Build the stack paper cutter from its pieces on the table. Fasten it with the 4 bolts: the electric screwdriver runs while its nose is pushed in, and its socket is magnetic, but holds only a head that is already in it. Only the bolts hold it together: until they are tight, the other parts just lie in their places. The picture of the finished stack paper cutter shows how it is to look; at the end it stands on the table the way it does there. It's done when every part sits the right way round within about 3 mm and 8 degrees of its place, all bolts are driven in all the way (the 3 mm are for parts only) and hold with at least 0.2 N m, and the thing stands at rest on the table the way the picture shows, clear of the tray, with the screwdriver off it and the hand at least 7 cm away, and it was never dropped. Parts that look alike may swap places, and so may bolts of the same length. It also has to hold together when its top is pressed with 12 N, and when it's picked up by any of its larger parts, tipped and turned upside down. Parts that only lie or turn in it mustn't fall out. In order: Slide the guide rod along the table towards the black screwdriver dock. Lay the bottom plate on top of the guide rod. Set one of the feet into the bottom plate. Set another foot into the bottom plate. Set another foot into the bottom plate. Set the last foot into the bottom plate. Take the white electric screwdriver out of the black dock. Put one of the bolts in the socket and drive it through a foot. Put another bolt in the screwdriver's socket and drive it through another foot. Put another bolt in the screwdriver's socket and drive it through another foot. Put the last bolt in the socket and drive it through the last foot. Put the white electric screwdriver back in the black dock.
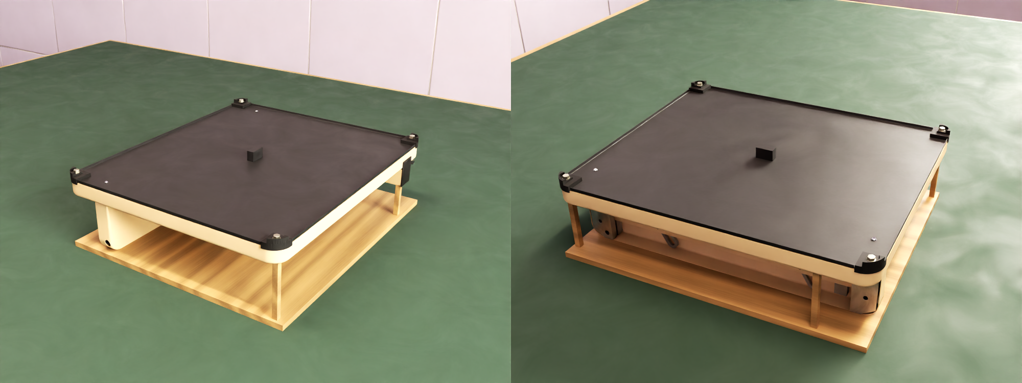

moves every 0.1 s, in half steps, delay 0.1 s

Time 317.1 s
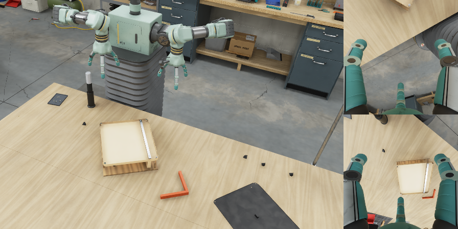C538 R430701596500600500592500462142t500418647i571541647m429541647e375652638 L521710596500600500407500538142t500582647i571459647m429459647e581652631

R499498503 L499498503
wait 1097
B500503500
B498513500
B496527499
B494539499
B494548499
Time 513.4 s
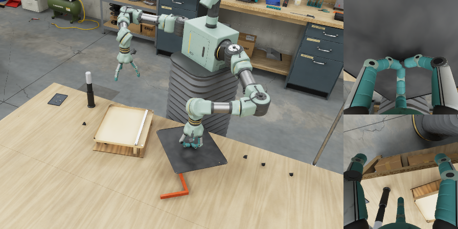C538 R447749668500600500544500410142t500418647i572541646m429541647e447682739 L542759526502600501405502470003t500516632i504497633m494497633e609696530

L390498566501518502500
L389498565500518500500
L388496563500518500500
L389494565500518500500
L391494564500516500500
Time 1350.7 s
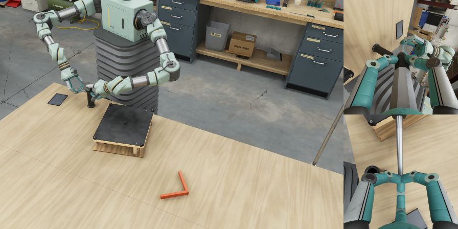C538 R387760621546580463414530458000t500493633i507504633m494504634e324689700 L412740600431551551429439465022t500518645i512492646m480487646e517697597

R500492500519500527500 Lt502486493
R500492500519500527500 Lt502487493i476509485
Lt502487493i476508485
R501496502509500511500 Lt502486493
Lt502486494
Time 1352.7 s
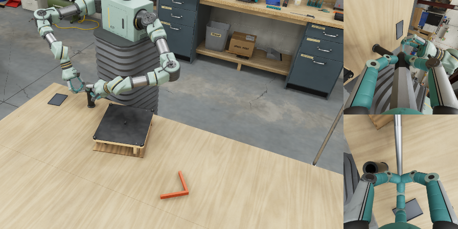C538 R385760622534590473410522461000t500492633i507503633m494504634e328682692 L411740600431551551429439465022t500518645i512492646m480487646e516697597

Ri495498497m503498498 Lt502486493
Ri497499499 Lt502486493
R501500502 Lt502486493
Lt502486493
Lt502486493i474509484
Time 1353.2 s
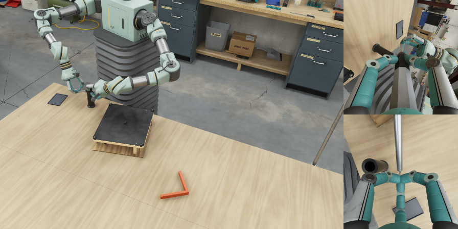C538 R384761622533590473410522462000t500493633i506503633m493504634e327682693 L412740600431551551429440465022t500518645i512492646m480487646e516697597

Lt502486493i475509484m525514485
Lt502486493
Lt502486493
Lt502486493
Lt502486493
Lt502486493
Lt502486493
Lt502486493
Lt502486493
Lt502486493
Lt502486493
Lt502486493
Lt502486493
Lt502486493
Lt502486493
Lt502486493
Lt502486493
Lt502486493
Lt502486493
Lt502486493
Lt502486493
Lt502486493
Lt502486493i474509484
Lt502486493
Lt502487493
Lt502487493i475509484
Lt502486493
Lt502487493
Lt502487493i474509484
Lt502487493
Lt502487493
Lt502487493
Lt502487493
Lt502487494
Lt502487494
Lt502487494
Lt502486493
Lt502486493
Lt502486493
Lt502487493
Lt502487493
Lt502487493
Lt502487493
Lt502487493
Lt502487493
Lt502487493
Lt502487493
Lt502487493i474509483
Lt502487493
Lt502487494
Lt502487494i475508484
Lt502487494
Lt502487494
Lt502487493i474509483
Lt502487493
Lt502487493
Lt502487493i475509484
Lt502487494
Lt502487494
Lt502487494
Lt502487493i474509483
Lt502486493
Lt502487493
Lt502487494i475509484
Lt502487494
Lt502487494
Lt502487493i474509483
Lt502486493
Lt502487493
Rt500501499i499500499m502499498 Lt502487494i475509484
Rt500498499i501502499m499501498 Lt502487494
Rt500495499i504503499m496502498 Lt502487493
Rt500495500i505504500m496503499 Lt502487493i474509483m524514485
Rt500496500m497502500 Lt502486493
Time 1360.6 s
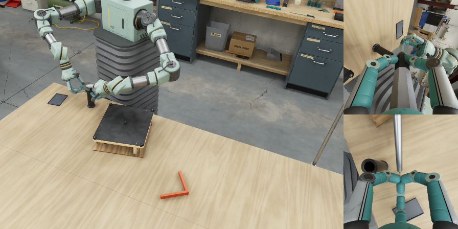C538 R384761622533590473410522461006t500489633i509505632m491505632e328682693 L412740600431551551429440465022t500518645i512492646m480487646e516697597

Lt502487494
L507490497t502487494m525514485
L520482486500498496500t502487494
L541472466499494487500t502487493i474510482
L561464446497490475500t502486493
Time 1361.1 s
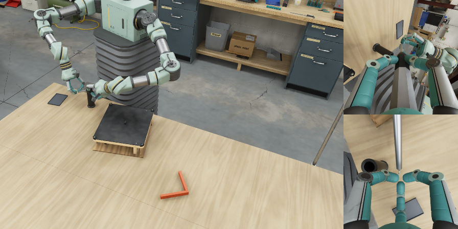C538 R384761622533590473410522462010t500487633i511507633m489506633e328682693 L414739598432553551428441464022t500518645i512492646m479487646e518696597

L579462428497486464500t502486493i474509483
L593460415495482456500t502487494
L603460408493480452500t502487494
L607458407493478452500t502487493
L606458405493474451500t502486493
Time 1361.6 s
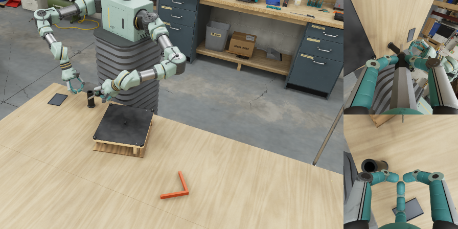C538 R384761622533590473410522461010t500487633i511507633m489506633e328682693 L431733582443570542419460457022t500518645i511492646m479487646e524684597

L605460403491472451500t502486493
L604460401489472452500t502487493
L605458403489472452500t502487493
L605458403487470453500t502487493
L604458401485468454500t502487494
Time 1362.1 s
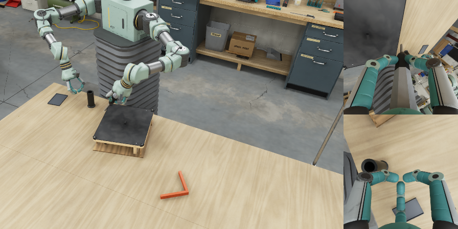C538 R384761622533590473410522461010t500487633i511507633m489506633e327682693 L451727563461587528419482444022t500518645i511492646m479487646e525675596

L604462401484468457500t502486494i474510483
L605466403483468457500t502486494
L607474407481468458500t502486493
L605480408479468459500t502486493
L600492412477466460500t502486493
